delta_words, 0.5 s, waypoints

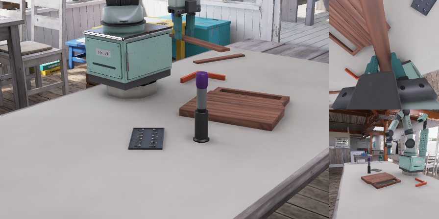R 58 325 1583, -1 100 1, -84 0 -54, 34. Camera 583, -1 34 94, 100 1 0

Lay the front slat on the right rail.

R right 121 down 114 away 91 ccw 20 close 34
